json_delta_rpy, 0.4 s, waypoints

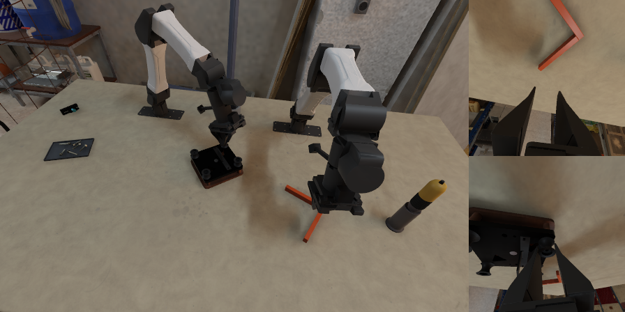R 255 29 60, 19 33 -93, -88 48 -2, 26. L 509 328 129, 31 5 -95, -11 99 1, 38. Camera 841 160 618, -68 -11 -73, -17 99 1

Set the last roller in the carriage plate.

{"right": {"position": {"x": 0.5, "y": 0.2, "z": 0.3}, "rotation": {"roll": -2.8, "pitch": 1.7, "yaw": 0.0}, "grip": 0.22}, "left": {"position": {"x": -0.7, "y": -0.4, "z": 0.3}, "rotation": {"roll": 0.0, "pitch": -0.2, "yaw": -0.1}}}
